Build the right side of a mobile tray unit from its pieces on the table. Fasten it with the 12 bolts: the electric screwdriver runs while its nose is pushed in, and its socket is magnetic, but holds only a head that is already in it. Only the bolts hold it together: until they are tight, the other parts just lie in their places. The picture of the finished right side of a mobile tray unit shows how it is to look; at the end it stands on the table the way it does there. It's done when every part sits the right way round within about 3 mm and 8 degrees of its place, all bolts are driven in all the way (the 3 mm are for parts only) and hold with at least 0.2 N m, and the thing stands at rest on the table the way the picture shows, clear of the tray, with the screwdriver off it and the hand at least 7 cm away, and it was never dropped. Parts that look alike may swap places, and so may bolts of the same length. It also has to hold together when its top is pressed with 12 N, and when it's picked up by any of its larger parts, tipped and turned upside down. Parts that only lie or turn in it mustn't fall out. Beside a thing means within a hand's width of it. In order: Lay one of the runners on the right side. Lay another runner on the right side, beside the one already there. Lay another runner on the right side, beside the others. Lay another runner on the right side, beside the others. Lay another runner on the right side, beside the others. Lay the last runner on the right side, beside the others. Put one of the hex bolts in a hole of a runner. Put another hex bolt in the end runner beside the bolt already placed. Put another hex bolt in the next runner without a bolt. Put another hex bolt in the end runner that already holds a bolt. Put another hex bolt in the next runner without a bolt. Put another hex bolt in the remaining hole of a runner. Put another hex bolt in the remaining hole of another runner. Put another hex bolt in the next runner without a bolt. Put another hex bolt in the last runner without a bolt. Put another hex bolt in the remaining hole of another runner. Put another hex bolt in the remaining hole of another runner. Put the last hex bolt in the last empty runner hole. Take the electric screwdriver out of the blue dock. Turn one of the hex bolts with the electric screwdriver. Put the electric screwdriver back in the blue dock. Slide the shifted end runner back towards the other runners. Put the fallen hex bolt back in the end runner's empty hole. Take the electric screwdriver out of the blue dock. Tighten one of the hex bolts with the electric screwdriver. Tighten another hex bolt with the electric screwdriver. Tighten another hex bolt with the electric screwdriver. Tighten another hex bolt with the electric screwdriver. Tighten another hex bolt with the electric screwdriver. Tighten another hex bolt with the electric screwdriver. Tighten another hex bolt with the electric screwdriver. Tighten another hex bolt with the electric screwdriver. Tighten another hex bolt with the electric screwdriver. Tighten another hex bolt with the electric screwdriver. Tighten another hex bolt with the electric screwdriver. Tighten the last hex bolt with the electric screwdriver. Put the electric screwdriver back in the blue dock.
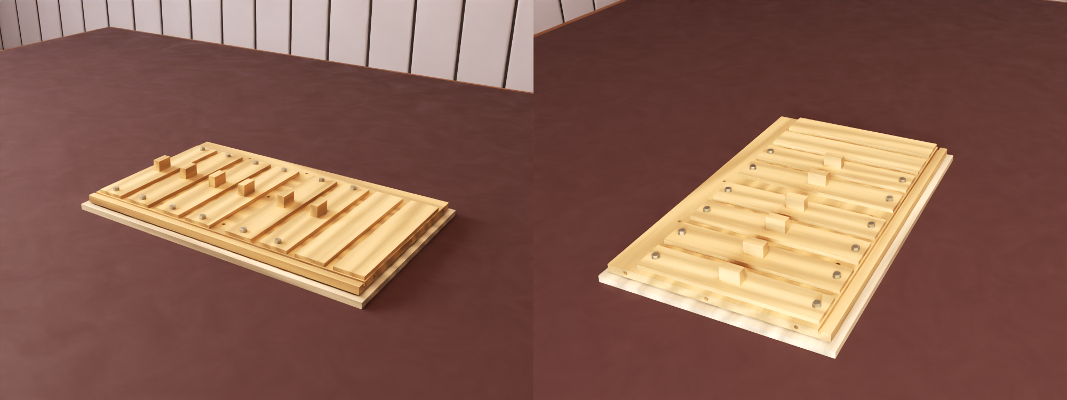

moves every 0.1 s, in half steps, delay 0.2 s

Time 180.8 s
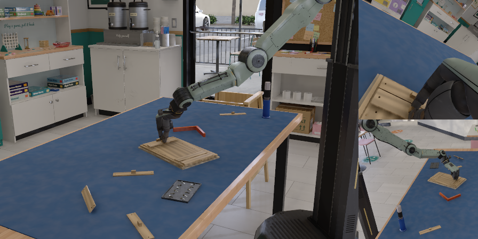C517 R479651681491599507452490587000t519545649i522565650m508554576r486552568e577563674

hold
hold
hold
hold
Ri502489496
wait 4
Rt502514496i502488496
R499500503497498499500
R497502504492498497500
R498506505489498496500
R497508504491498495500
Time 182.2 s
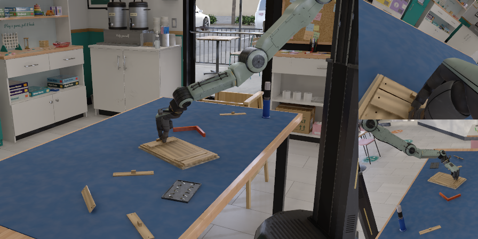C517 R479651681492600505452491587000t519546649i522565650m508554576r486552568e578563675

R499508503
R500506500
Ri502488495
R502506499
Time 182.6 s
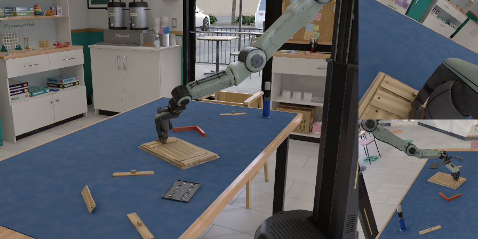C517 R479652681494600500451497587000t519546649i522565650m508554576r486552568e577563677

hold
hold
R500506500500500500500
hold
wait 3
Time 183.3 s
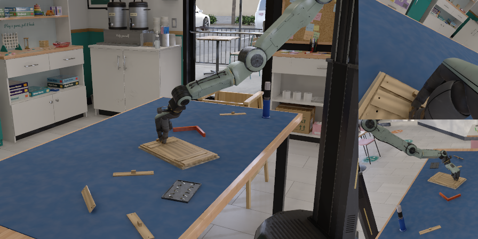C517 R479652681494600500451497587000t519546649i522565650m508554576r486552568e576562677

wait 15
R501502502
R503498501
R502496499
R501496497
hold
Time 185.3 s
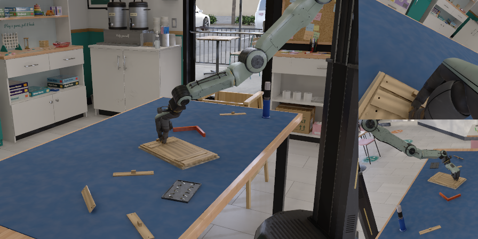C517 R479652681494600500451497587000t519546649i522565650m508554576r486552568e577564677

hold
hold
hold
hold
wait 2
